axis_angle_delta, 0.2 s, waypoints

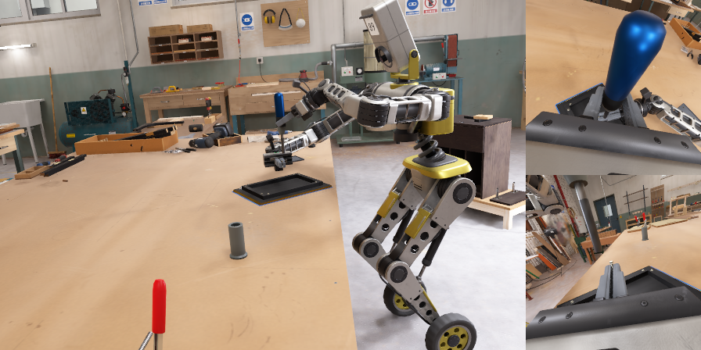R 530 -28 99, 8 100 0, 100 -8 0, 2. L 519 -33 258, 75 -40 -53, -47 -88 1, 34. Base. Camera 937 1622 521, -19 -95 -26, -97 22 -8

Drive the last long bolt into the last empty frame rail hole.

right position: 0.0 0.0 0.0; gripper: 0.4
left position: 0.4 0.6 -0.2; rotation: 0.01 -0.19 0.98 2.9; gripper: 2.4
base: 0.0 0.0 0.0
